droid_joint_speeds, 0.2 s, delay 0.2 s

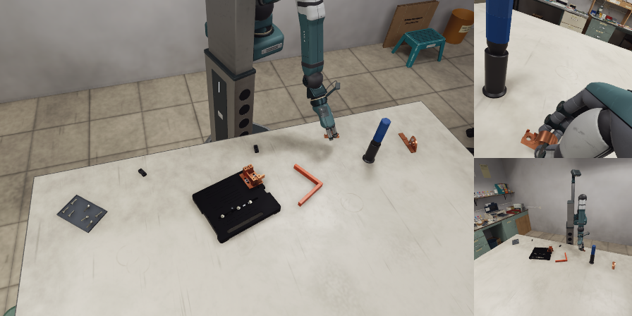R joints 95 44 118 -23 35, 44 -552 63, 33 -19 -93, -53 -85 -1, 10, tips 15 34 124, 24 58 126, 6 59 126. Torso joints 636. Base. Camera -807 -1145 1047, 36 54 -76, 84 -55 0

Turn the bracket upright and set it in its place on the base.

[0.01, 0.19, -0.06, -0.14, 0.02, 1.00, 0.000, 0.000, 0.000, 0.000, 0.000, 0.000, 0.000, 0.000, 0.000, 0.000, 0.000, 0.000, 0.00]
